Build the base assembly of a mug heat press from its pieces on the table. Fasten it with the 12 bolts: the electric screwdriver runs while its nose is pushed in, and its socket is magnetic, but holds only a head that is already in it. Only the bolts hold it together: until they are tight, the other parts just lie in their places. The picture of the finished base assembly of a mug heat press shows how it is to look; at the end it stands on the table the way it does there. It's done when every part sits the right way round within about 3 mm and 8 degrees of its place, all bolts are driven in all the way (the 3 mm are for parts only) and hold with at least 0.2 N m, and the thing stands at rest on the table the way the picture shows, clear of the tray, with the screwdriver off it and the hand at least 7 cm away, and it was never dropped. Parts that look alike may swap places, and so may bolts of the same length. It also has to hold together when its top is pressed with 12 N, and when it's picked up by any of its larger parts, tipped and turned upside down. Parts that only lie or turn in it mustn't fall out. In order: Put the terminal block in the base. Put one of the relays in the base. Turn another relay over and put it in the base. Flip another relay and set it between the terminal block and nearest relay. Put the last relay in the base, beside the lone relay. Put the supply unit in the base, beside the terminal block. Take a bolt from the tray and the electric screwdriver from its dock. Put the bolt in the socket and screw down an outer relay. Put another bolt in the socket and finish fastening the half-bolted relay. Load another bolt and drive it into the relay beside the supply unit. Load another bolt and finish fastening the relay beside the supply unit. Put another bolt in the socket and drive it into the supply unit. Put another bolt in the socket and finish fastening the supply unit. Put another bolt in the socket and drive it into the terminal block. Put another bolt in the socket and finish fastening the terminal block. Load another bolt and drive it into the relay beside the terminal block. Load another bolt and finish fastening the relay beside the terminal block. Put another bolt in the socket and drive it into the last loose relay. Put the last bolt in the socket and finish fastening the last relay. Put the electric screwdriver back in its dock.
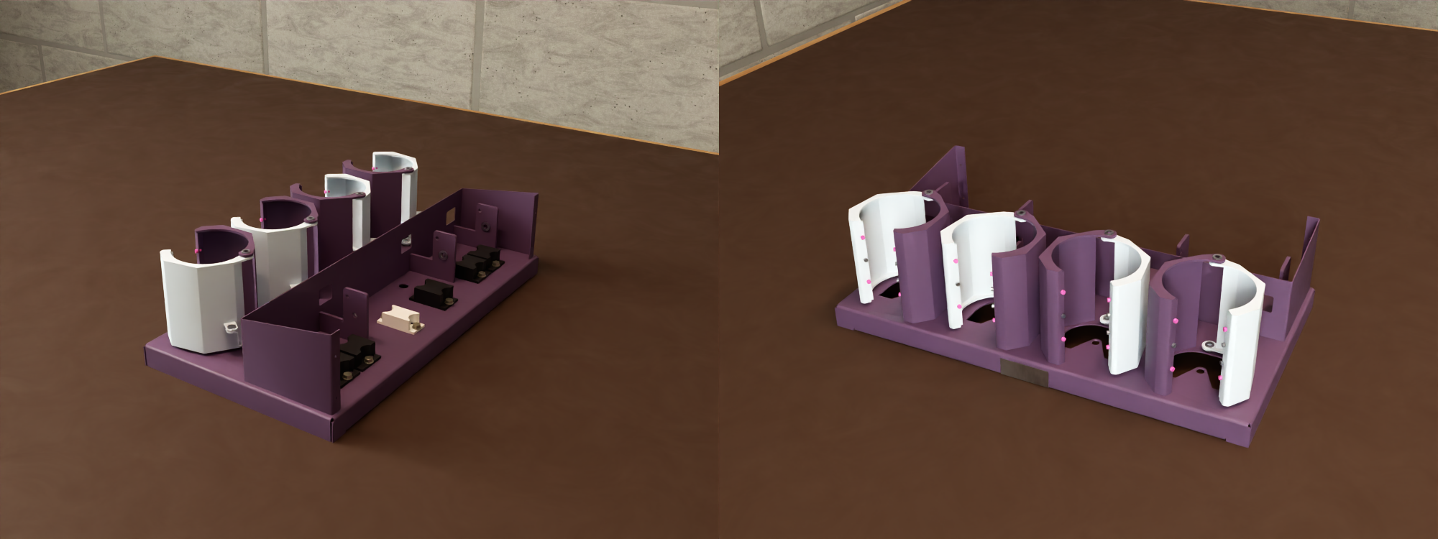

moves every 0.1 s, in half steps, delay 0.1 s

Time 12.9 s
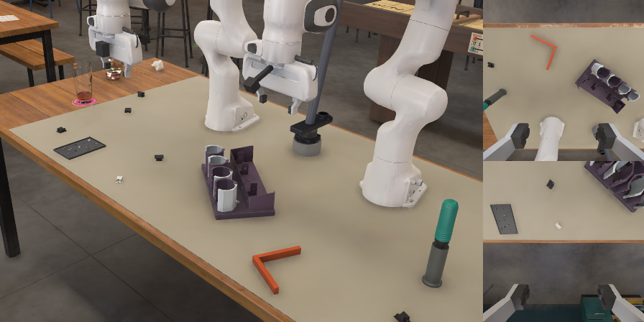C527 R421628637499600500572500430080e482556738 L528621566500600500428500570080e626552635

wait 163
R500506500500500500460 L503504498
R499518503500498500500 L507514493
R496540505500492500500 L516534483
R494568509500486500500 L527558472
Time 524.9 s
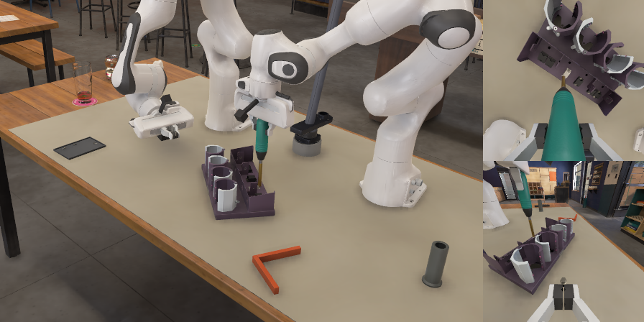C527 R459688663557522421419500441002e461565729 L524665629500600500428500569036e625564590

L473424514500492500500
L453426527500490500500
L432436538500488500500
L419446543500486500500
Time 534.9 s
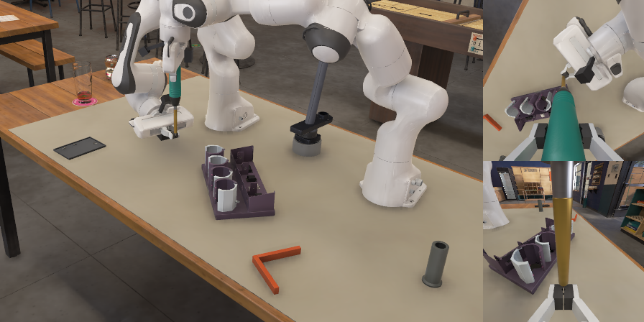C527 R459688663557522421419500441001e461565730 L458640664498600500508501600036e566580609

L500498500
hold
hold
hold
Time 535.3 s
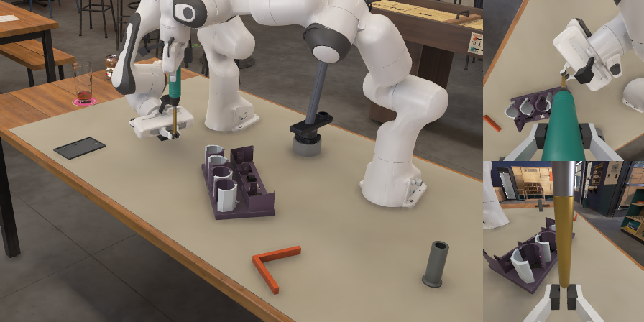C527 R459688663557522421419500441008e461565729 L458640664498600500508500600036e566580609

R493496507498498508500
R484494519494496518500
R472492534487492536500
R465496543483486553504 L502496499
R461498543479480565500 L507488496
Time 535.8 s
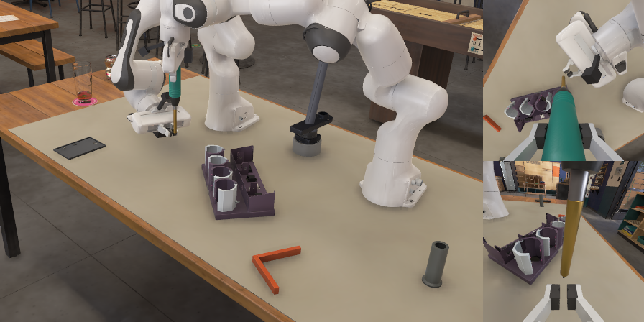C527 R455687667556526421422486439008e463563732 L458640664498600500508500600036e566580609

R459502537478476568500 L516480488
R457506529478472570500 L535478469
R456512525479468569500 L556484449
R459512521481466568500 L572490434e579456461
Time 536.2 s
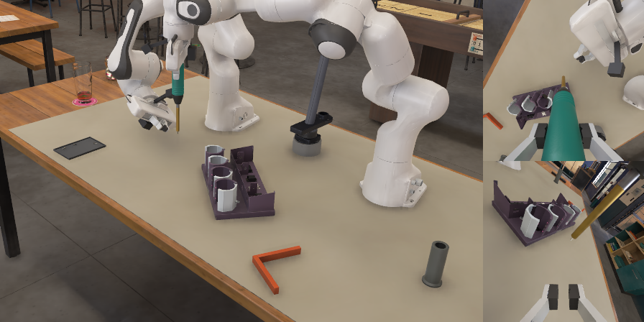C527 R447688675553540425451443434012e466560737 L462637661497600500508501600036e571576607

R460512520482464565500 L580494432501498497500
R464510518482462565500 L582498428501494497500
R464512518483460564500 L582500431500490496500e588468471
R465510515482456563500 L583500430500480496500
